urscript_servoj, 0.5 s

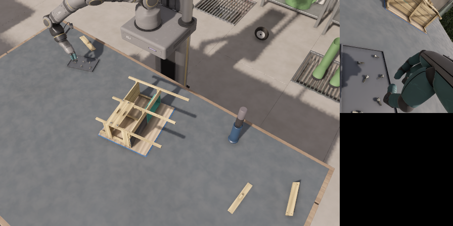R joints 23 66 -36 78 -115 -83 36, 398 -235 45, -10 5 -99, 41 91 1, 5, tips 15 27 91, 15 52 92, 5 37 62. Torso joints 570. Base. Camera 1060 824 1138, -49 -33 -81, -57 82 1
servoj([0.3934, 1.1596, -0.6313, 1.3678, -2.0051, -1.4489, 0.6315])
rq_move(238)
set_thumb([0.015, 0.027, 0.091])
set_index([0.015, 0.052, 0.092])
set_middle([0.005, 0.037, 0.062])
set_torso([0.570])
set_base([0.000, 0.000, 0.0000])

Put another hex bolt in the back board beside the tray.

servoj([0.3521, 1.2540, -0.6104, 1.1949, -2.1302, -1.5213, 0.4886])
rq_move(239)
set_thumb([0.015, 0.026, 0.091])
